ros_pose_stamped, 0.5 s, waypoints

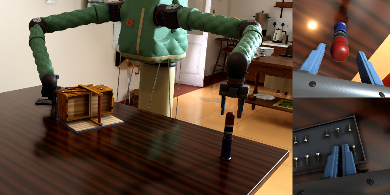R 667 -183 19, -50 -44 -74, -66 75 0, 6. L 650 925 202, 0 0 -100, -26 97 0, 59. Camera 1955 1449 631, -78 -57 -27, -60 80 5
right_pose: {position: {x: 0.6671, y: -0.1832, z: 0.0186}, orientation: {x: 0.329, y: -0.873, z: 0.127, w: 0.336}}
right_gripper: {position: 0.0060}
left_pose: {position: {x: 0.6501, y: 0.9249, z: 0.2021}, orientation: {x: -0.131, y: 0.991, z: 0.001, w: 0.001}}
left_gripper: {position: 0.0592}

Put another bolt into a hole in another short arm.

right_pose: {position: {x: 0.6786, y: -0.1380, z: 0.1046}, orientation: {x: 0.072, y: -0.932, z: 0.208, w: 0.288}}
right_gripper: {position: 0.0003}
left_pose: {position: {x: 0.6501, y: 0.9252, z: 0.2019}, orientation: {x: -0.131, y: 0.991, z: 0.001, w: 0.001}}
